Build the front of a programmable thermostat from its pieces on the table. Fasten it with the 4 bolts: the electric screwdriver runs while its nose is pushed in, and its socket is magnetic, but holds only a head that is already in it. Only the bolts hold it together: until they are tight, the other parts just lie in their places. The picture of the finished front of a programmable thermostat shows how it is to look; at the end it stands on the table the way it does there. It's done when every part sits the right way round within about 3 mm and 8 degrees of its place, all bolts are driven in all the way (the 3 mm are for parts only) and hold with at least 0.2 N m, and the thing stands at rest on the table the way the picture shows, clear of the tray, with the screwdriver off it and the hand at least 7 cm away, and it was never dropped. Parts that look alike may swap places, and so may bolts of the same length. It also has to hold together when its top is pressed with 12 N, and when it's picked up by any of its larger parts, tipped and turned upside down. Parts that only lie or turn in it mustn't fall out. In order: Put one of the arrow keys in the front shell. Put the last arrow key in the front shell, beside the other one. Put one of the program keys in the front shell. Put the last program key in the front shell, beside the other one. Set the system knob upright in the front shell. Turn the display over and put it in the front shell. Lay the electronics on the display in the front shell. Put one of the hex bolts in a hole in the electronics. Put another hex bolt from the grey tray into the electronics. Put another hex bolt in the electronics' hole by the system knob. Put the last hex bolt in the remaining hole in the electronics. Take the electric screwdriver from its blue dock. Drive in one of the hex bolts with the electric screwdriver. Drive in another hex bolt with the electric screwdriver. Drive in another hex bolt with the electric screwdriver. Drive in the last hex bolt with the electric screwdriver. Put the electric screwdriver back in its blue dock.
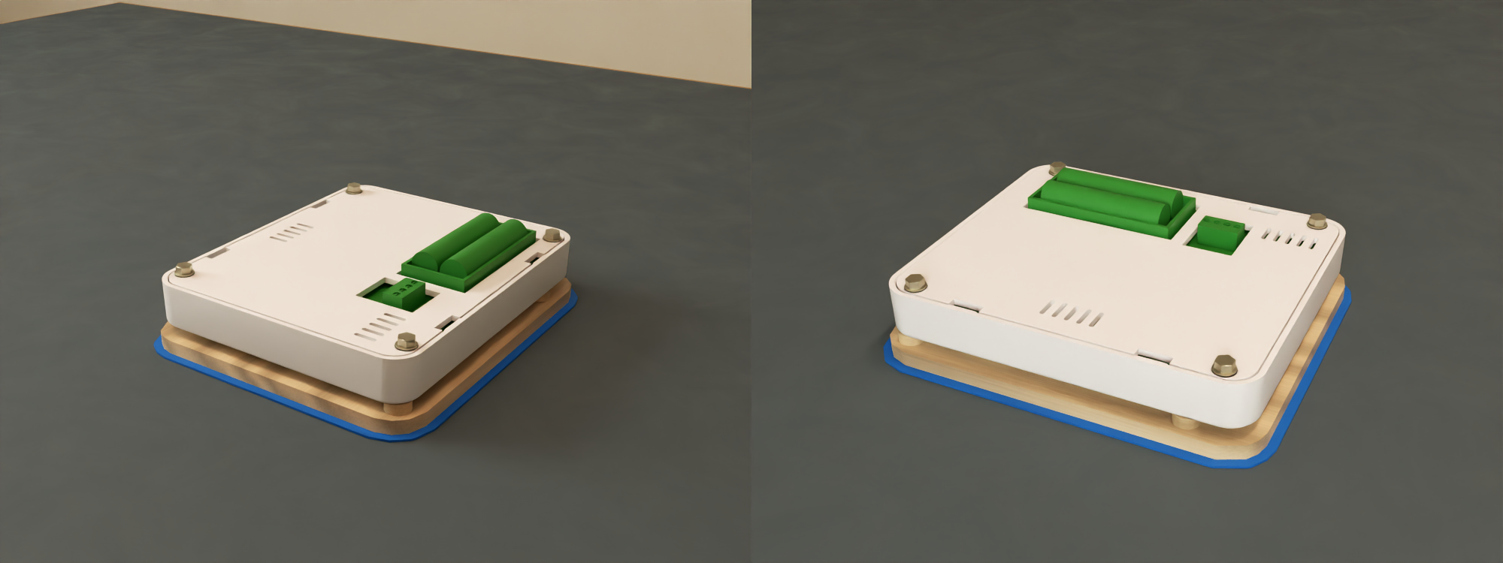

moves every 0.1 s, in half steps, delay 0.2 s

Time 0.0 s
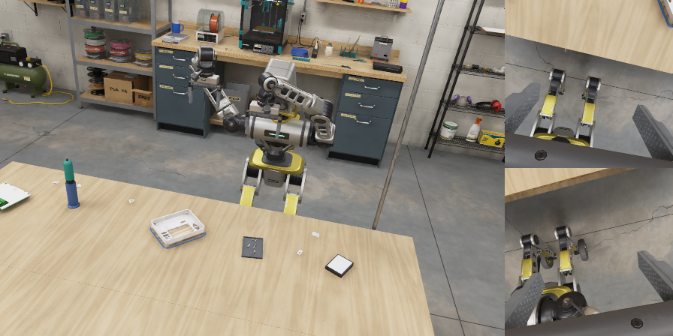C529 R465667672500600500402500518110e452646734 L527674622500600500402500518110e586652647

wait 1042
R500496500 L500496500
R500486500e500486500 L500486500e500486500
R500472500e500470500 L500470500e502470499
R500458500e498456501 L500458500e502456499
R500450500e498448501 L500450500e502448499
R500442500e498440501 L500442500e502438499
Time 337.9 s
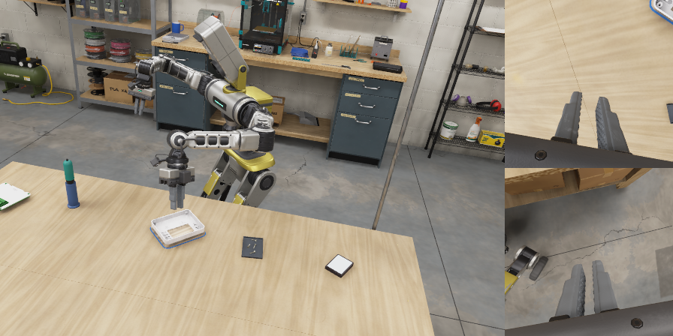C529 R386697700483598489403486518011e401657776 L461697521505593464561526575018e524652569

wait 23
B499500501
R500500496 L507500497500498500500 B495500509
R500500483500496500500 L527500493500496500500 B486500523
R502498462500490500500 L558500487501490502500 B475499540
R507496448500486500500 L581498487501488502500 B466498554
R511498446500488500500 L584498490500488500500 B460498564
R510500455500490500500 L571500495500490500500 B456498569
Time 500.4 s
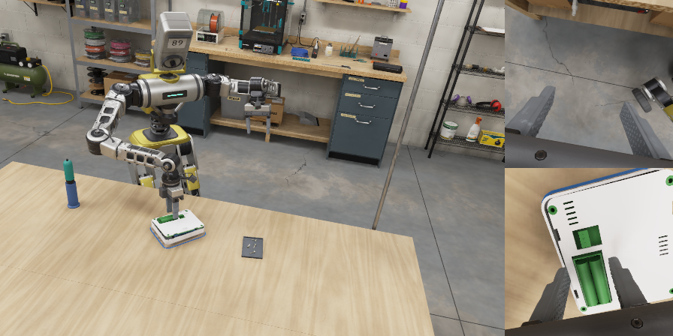C529 R448747578504599489557489419046e376685601 L526696674512598483404516522078e541669748

R501514497501500502500
R499508498
R499506498500500500480
hold
hold
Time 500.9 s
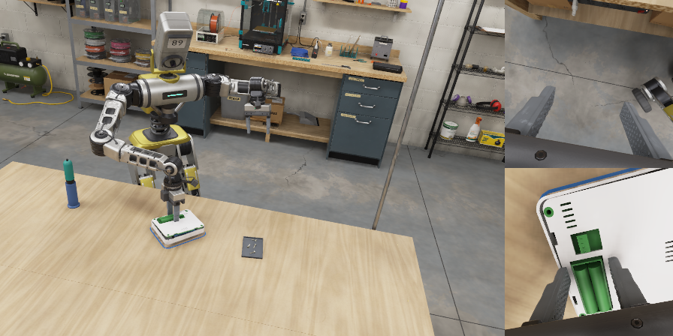C529 R448749577502599490558491419046e377686601 L526696675512598482404516522078e541669748

hold
hold
hold
R498506501501500502490
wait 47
R498502501
R498500501
R498494501
R500490500
R501482497
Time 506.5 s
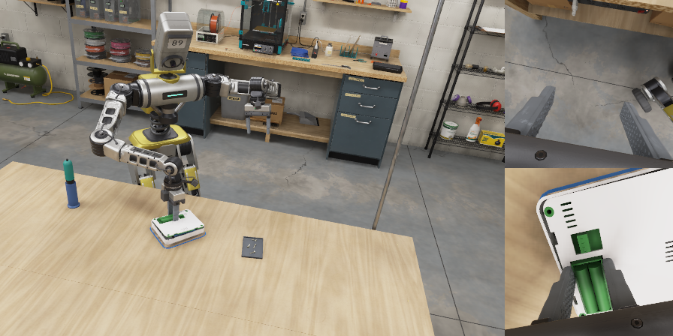C529 R447749577501600491558492419034e377686601 L526696674512598483404516522078e541669748

R501474497
R497466497
R490464491
R482468483
R472474474502498499500
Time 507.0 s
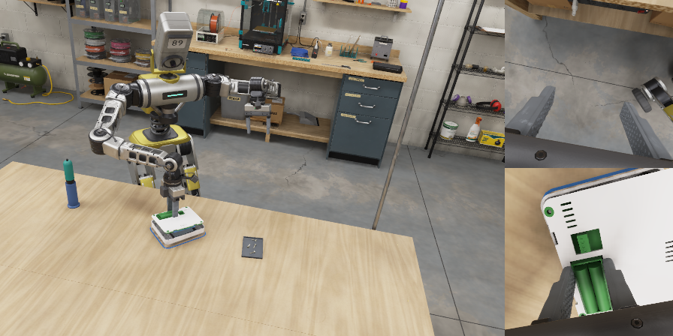C529 R446742576501600491558492419034e376683600 L526696674512598483404516522078e541669748

R460480466504498500500
R449486460504500500500
R444490458504500500500
R443492456504500500500
R445492455504500500500
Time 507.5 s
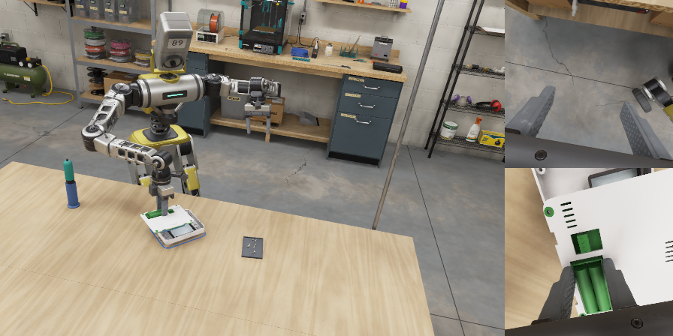C529 R434738566501600495559496419034e369681600 L526696674512598483404516522078e541669748

R444494453504500500500e480486499
R448494456504498500500
R456494462503498501500
R466494470503500501500
R477496479
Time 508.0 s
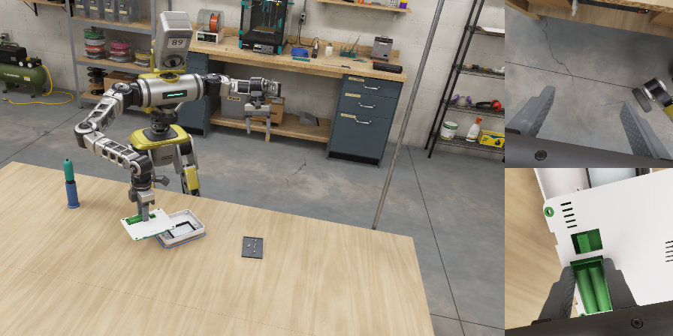C529 R422737556500600500559500420034e364678600 L526696674512598483404516522078e541669748

R485498489500500500500
R494498496
hold
R500498500
hold
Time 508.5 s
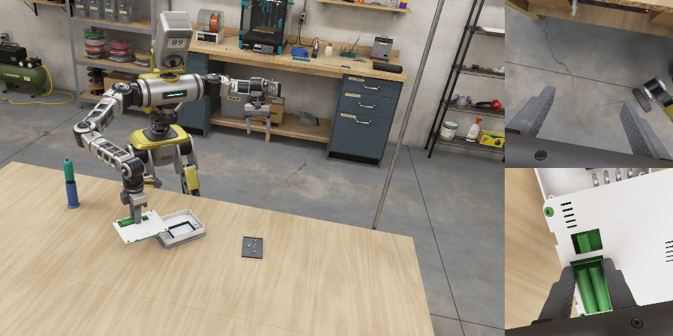C529 R418737553500600501559501420034e364678600 L526696674512598483404516522078e541669748

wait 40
R502498499
R509498501
R519498503
R535500507
R554504511
R570506513
R577508514
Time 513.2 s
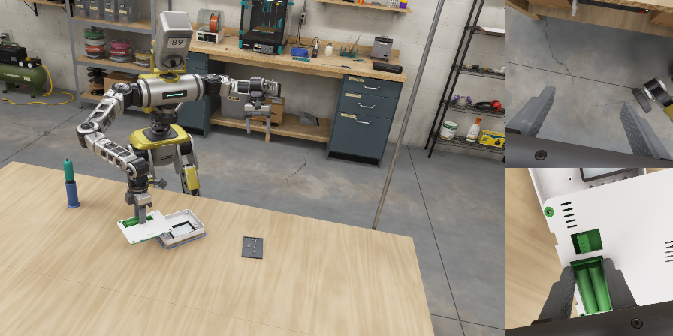C529 R427738555500600501559501419034e370679599 L526696674512598483404516522078e541669748

R572512514
R560516510
R544520508
R528520506
R514516503
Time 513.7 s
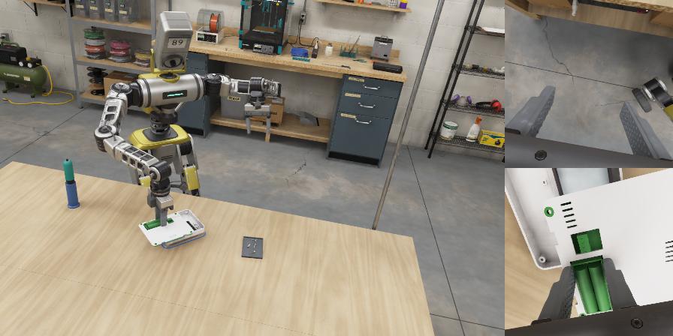C529 R443742558500600501559501420034e385681600 L526696674512598483404516522078e541669748

R506510500
R502504499
R500500500
hold
hold
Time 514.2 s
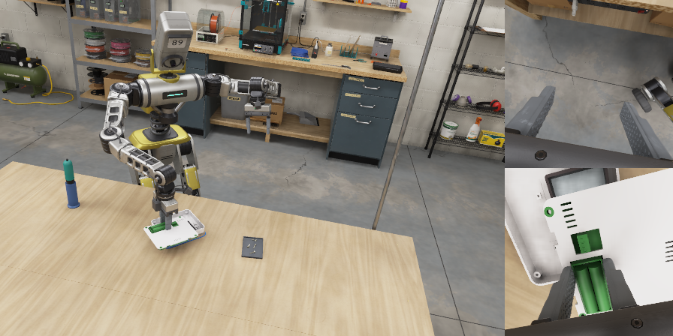C529 R444745558500600501559501420034e387682601 L526696674512598483404516522078e541669748

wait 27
R501498502
R501498508497500499500
R503498518
R505498535496500500500e474496495
R506498547496500500500
R506498552495500498500
